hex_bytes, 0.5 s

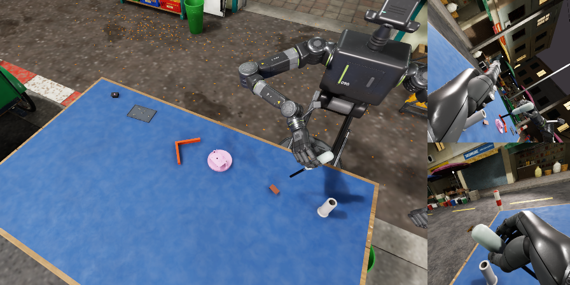R 387 794 490, 64 53 -55, -51 -25 -83, 27, tips 16 24 124, 22 67 125, 4 65 125, -12 64 122, -28 63 109. L 687 833 340, -76 -25 59, 59 8 80, 0, tips 54 -100 78, 23 -46 56, 5 -45 53, -12 -42 46, -29 -43 47. Base. Camera 1065, -1 81 59, 100 1 0

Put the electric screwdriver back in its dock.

ACC937A205A6AE6A64E048008008008008008008008008008008008008008008008008017FB800800800FFF800800800800800800800800800800800800800800800800800800
